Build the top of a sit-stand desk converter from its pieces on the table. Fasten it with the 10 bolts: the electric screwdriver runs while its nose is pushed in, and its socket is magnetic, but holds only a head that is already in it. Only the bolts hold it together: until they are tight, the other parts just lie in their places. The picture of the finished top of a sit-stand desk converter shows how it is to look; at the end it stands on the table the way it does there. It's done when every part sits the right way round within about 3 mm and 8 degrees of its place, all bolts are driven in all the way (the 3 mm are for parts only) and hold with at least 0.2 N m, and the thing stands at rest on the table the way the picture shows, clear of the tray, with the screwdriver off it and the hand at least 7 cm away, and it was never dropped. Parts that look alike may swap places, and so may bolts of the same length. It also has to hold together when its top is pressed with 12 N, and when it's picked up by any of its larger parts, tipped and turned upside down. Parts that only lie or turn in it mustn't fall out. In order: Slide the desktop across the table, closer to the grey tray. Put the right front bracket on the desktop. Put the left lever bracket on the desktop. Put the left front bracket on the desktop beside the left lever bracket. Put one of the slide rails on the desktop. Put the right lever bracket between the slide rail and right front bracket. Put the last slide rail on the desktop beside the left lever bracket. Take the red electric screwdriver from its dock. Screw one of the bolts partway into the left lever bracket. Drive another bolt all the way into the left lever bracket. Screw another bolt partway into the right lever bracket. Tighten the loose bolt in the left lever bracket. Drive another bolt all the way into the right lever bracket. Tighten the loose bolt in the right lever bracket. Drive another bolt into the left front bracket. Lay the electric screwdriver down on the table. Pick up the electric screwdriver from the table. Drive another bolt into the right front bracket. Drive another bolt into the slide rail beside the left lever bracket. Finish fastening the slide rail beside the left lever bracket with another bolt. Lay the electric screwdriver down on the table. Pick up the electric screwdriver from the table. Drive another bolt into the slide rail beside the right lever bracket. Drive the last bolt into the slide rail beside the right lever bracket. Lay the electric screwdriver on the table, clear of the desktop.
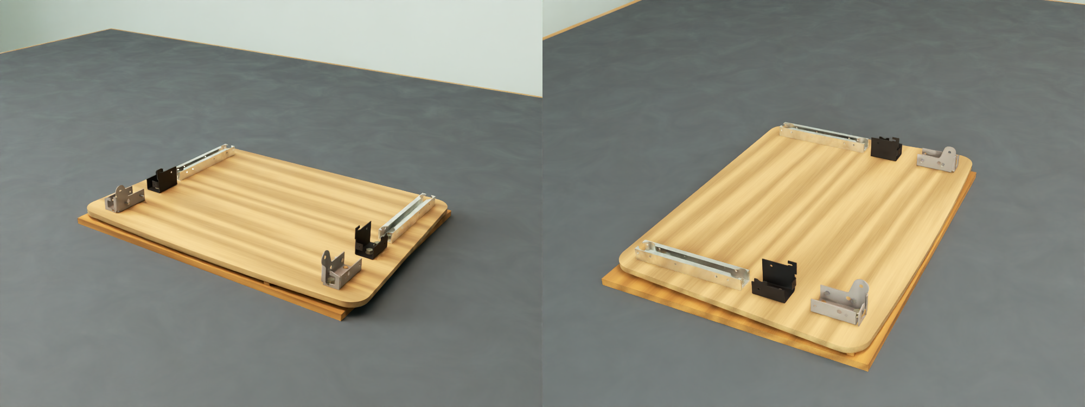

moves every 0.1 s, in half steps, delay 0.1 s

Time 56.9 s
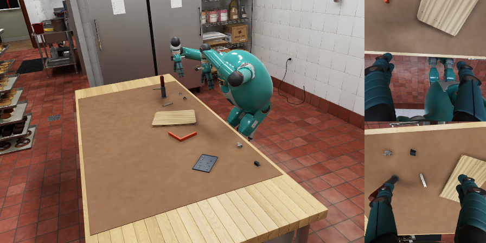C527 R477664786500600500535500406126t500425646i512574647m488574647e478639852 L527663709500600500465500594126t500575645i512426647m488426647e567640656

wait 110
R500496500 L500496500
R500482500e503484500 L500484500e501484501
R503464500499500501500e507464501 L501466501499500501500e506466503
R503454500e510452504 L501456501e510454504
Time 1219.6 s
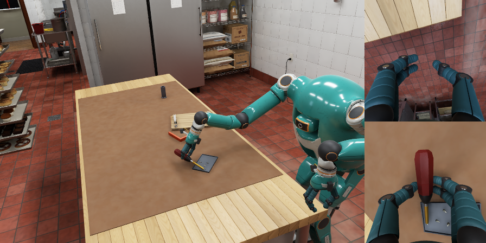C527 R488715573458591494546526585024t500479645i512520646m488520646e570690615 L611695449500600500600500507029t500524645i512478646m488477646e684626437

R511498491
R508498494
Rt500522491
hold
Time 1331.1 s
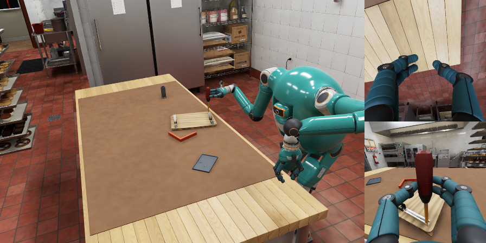C527 R532692727417497444444499583024t500479645i512520646m488520646e611722697 L596695491500600500600500507029t500524645i512478646m488477646e669626479

R500502500
R500504500
R500498500
hold
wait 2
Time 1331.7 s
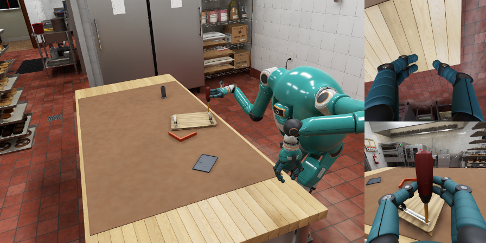C527 R532692727417497444444499583024t500479645i512520646m488520646e611722697 L596695491500600500600500507029t500524645i512478646m488477646e669626479

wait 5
R500500500t500525489i500480492m500480492
R500502500t500527487i500478491m500478491
R500504500
R500506500
R500508500t500527487
hold
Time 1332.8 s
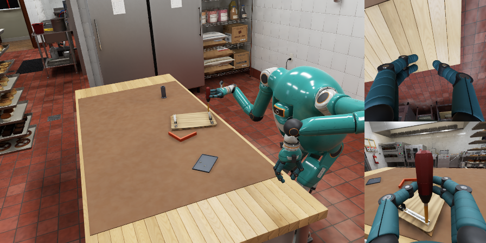C527 R532692727417496444444498583024t500479645i512520646m488520646e611722697 L596695491500600500600500507029t500524645i512478646m488477646e669626479

hold
R500506500
hold
R500508500
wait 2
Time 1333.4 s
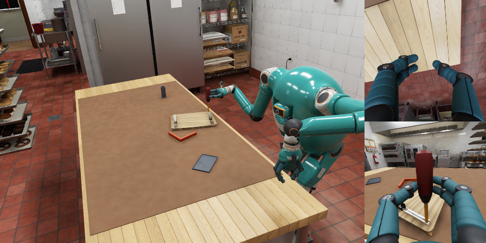C527 R532692727417496444444498583024t500479645i512520646m488520646e611722697 L596695491500600500600500507029t500524645i512478646m488477646e669626479

hold
hold
hold
R500508500
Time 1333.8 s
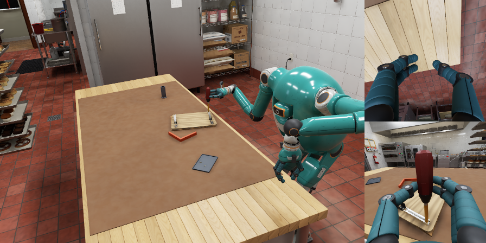C527 R532693727417496444444498583024t500479645i512520646m488520646e611722697 L596695491500600500600500507029t500524645i512478646m488477646e669626479

hold
hold
hold
R500508500
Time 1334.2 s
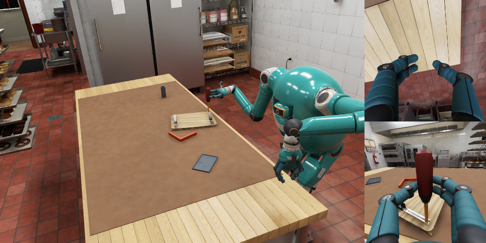C527 R532693727417496444444498583024t500479645i512520646m488520646e611722697 L596695491500600500600500507029t500524645i512478646m488477646e669626479

hold
hold
hold
hold
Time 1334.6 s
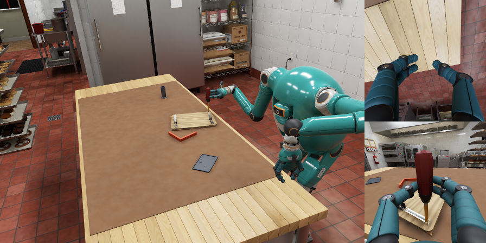C527 R532693727417496444444498583024t500479645i512520646m488520646e611722697 L596695491500600500600500507029t500524645i512478646m488477646e669626479

R500508500
hold
hold
hold
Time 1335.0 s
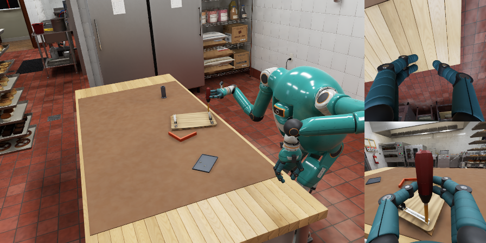C527 R532693727417496444444498583024t500479645i512520646m488520646e611722697 L596695491500600500600500507029t500524645i512478646m488477646e669626479

R500508500
hold
hold
R500508500
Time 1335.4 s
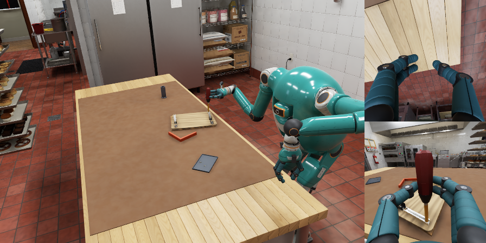C527 R532693727417496444444498583024t500479645i512520646m488520646e611722697 L596695491500600500600500507029t500524645i512478646m488477646e669626479

hold
R500508500
hold
R500508500
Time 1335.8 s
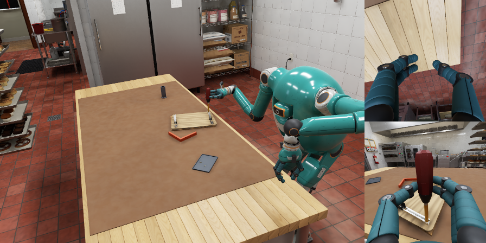C527 R532693727417496444444498583024t500479645i512520646m488520646e611722697 L596695491500600500600500507029t500524645i512478646m488477646e669626479

R500510500
hold
hold
hold
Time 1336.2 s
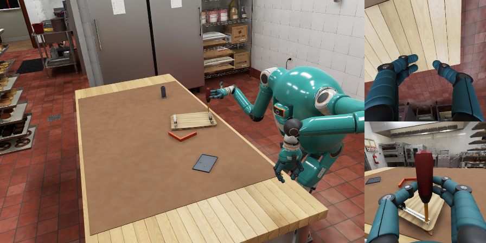C527 R532693727417496444444498583024t500479645i512520646m488520646e611722697 L596695491500600500600500507029t500524645i512478646m488477646e669626479

R500510500
hold
R500512500
Rt500524490i500474489m500474489
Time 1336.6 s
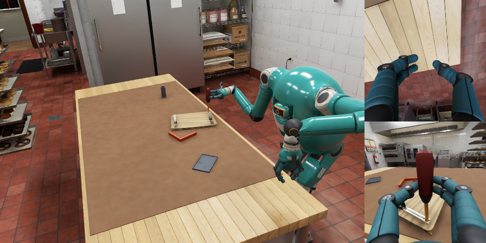C527 R532694726418496443443498582024t500482643i512523647m488522648e611722697 L596695491500600500600500507029t500524645i512478646m488477646e669626479

Rt500523490i500473488
Rt500525489i500475490
Rt500526488i500476490m500476490
Ri500477490
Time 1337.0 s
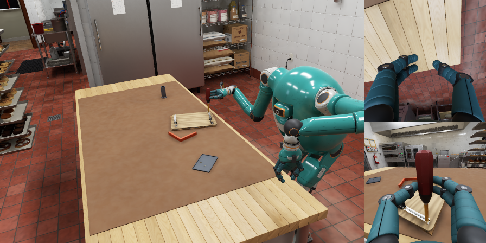C527 R532694726418496444444498583024t500479645i512521646m488520647e611722697 L596695491500600500600500507029t500524645i512478646m488477646e669626479

hold
hold
hold
hold
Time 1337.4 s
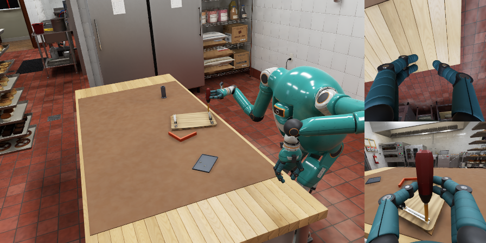C527 R532694726418496444444498583024t500479644i512521646m488520647e611722697 L596695491500600500600500507029t500524645i512478646m488477646e669626479

hold
hold
Rt500525489i500477491m500477491
R499506501500498497500t500524489i500478491m500478491
R499502501500496497500t500523490i500479492m500479492
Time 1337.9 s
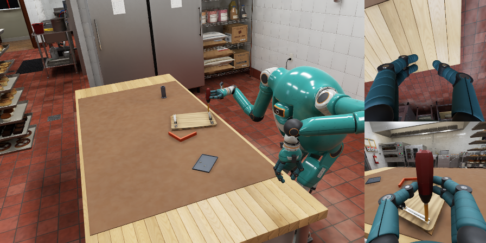C527 R532694726418496444444498583024t500479645i512521646m488520647e611722697 L596695491500600500600500507029t500524645i512478646m488477646e669626479

R500500500501494499500t500522491i500480492m500480492
R500498500
R499496501499498499500
R500496500499498499500t500522491i500481493m500481493
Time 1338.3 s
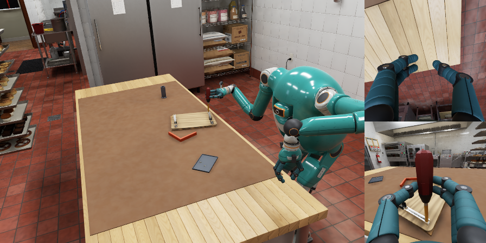C527 R532693727419497441441498581024t500479645i512520646m488520646e611721699 L596695491500600500600500507029t500524645i512478646m488477646e669626479

R500494500500498500500i500482493
R500494500500498500500
R500494500500496500500
R500496500500496500500e509496514
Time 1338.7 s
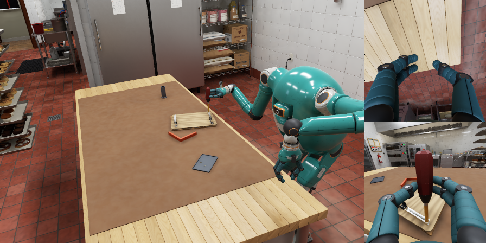C527 R532692727420497440440499580024t500479645i512520646m488520646e610721700 L596695491500600500600500507029t500524645i512478646m488477646e669626479

R500496500501496501500m500482493
R501498501500496500500e513496515
R500498500500496500500
R500498500500496500500
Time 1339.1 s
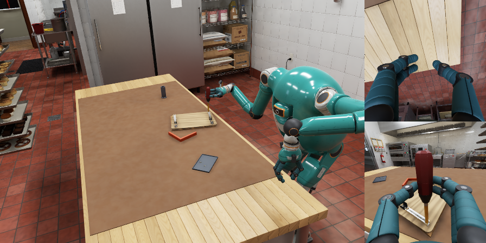C527 R532692727422497437437499578024t500479645i512520646m488520646e613720703 L596695491500600500600500507029t500524645i512478646m488477646e669626479

R500492500500500500500
R500484500500504500500
R501480499500504500500
R501480499
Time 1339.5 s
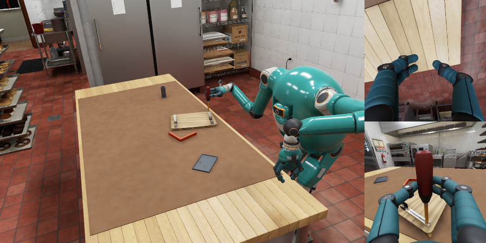C527 R532689727422497437437498578024t500479645i512520646m488520646e613720704 L596695491500600500600500507029t500524645i512478646m488477646e669626479

hold
R500496500
hold
hold
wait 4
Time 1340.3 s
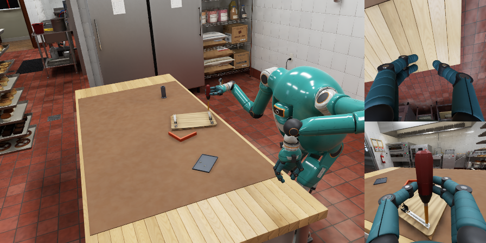C527 R532687726422497438438498578024t500479645i512520646m488520646e612720704 L596695491500600500600500507029t500524645i512478646m488477646e669626479

hold
hold
hold
hold
hold
hold
hold
hold
hold
Ri500482494
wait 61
R500490500
R500472497
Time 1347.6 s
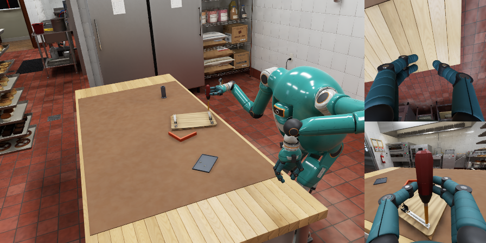C527 R532687726422497438438498578024t500479645i512520646m488520646e612719704 L596695491500600500600500507029t500524645i512478646m488477646e669626479

R497460483504498496500
R490464451510496487500
R485476421515494482500
R484488405518492479500e493502493
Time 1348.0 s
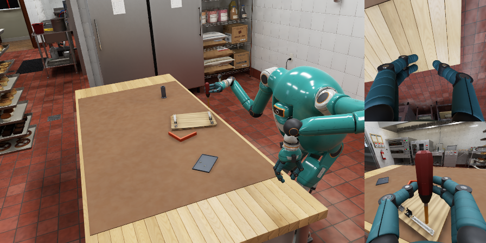C527 R530680716424508436435498576024t500479645i512520646m488520646e612719706 L596695491500600500600500507029t500524645i512478646m488477646e669626479

R484496402520490477500
R484502405521490479500
R487504408523490477500i500482493e479492507
R490504411523490477500e480486520
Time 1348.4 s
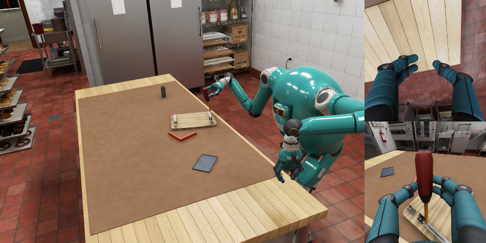C527 R527681695432531434430498571024t500479645i512520646m488520646e609718706 L596695491500600500600500507029t500524645i512478646m488477646e669626479

R493506414523490477500e489476540
R495512417523490477500
R497512421523490480500e465472533
R497514424523490480500e463462543
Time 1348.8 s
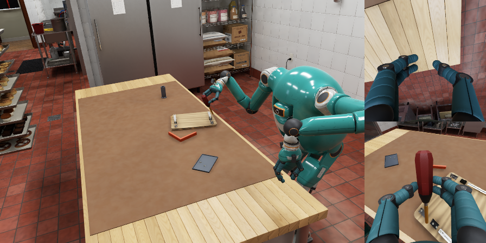C527 R525684677444553437425498566024t500479645i512520646m488520646e604713713 L596695491500600500600500507029t500524645i512478646m488477646e669626479

R498518425524490479500
R500518429525490480500e445450533
R500520432525490480500e441442534
R501522436525490480500e435436531
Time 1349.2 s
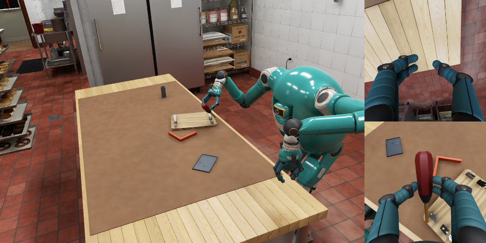C527 R526689661458572445420499560024t500479645i512520646m488520646e592702721 L596695491500600500600500507029t500524645i512478646m488477646e669626479

R503524441524490482500e432434520
R503524443525490483500
R501526448525490483500e428442490
R500528449525490483500e429438486
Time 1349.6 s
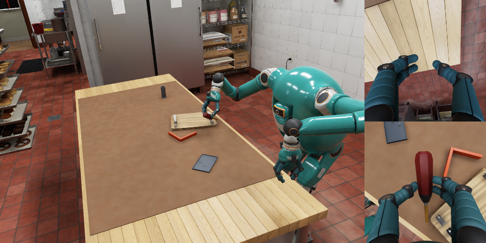C527 R526696648473587459415499553024t500479645i512520646m488520646e577689723 L596695491500600500600500507029t500524645i512478646m488477646e669626479

R498528453525490483500e431440476
R498528456527490484500e432448464
R498530456527492484500e435456452
R497526458527492484500e439462442
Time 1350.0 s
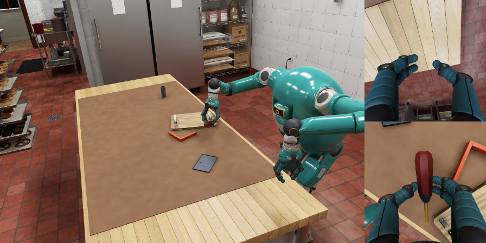C527 R526703639487596476412500547024t500479645i512520646m488520646e562677715 L596695491500600500600500507029t500524645i512478646m488477646e669626479

R494526460528490486500e445468437
R494532463527490487500e453474437
R496540467521492490500e466480449
R497546483511496494500e482480479
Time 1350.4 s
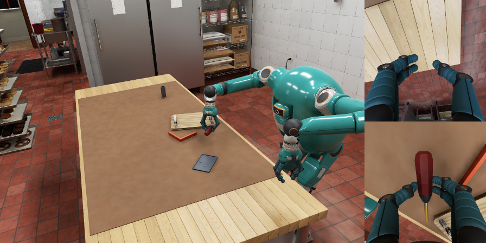C527 R525711631498600495409500541024t500479645i512520646m488520646e552672702 L596695491500600500600500507029t500524645i512478646m488477646e669626479

R500548494504498499500e494484500
R500538500
R500522500
hold
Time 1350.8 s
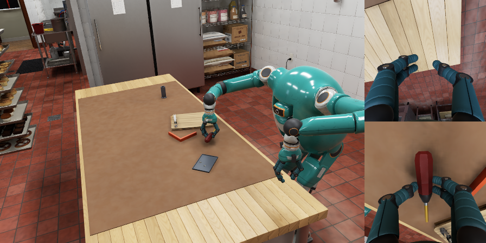C527 R525719631498600497409499541024t500479645i512520646m488520646e551671702 L596695491500600500600500507029t500524645i512478646m488477646e669626479

hold
R500498500
hold
hold
hold
hold
hold
Ri500483494
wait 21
R500500500501500499500
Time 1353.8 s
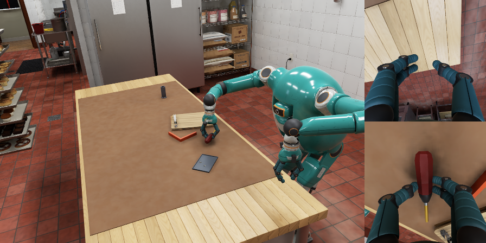C527 R525720631498600497409500541024t500479645i512520646m488520646e551671702 L596695491500600500600500507029t500524645i512478646m488477646e669626479

R499504499504500496500
R499506499
R500504500
R501502501
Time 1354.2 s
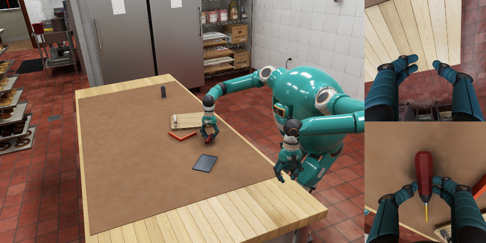C527 R525721631500600499409501541024t500479645i512520646m488520646e551671701 L596695491500600500600500507029t500524645i512478646m488477646e669626479

R500502500
R500502500
R500502500
R500502500
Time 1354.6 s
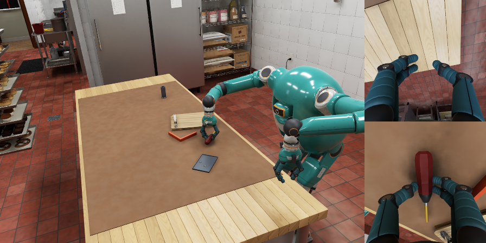C527 R525722631500600499409500541024t500479645i512520646m488520646e551672701 L596695491500600500600500507029t500524645i512478646m488477646e669626479

R500502500
R501502501
R501502501
R500498500
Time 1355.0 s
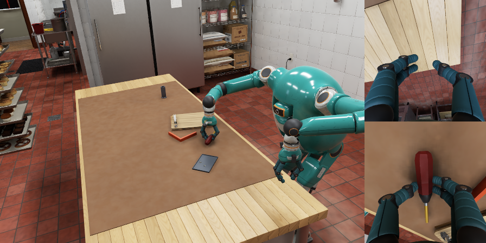C527 R525722631500600499409500541024t500479645i512520646m488520646e551672701 L596695491500600500600500507029t500524645i512478646m488477646e669626479

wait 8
R501500501t500516494i500488496m500487496
Rt500505499i500496499m500496499
Rt500499500i500501500m500501500
Rt500498500i500502500m500502500
Rt500497500i500503500m500503500
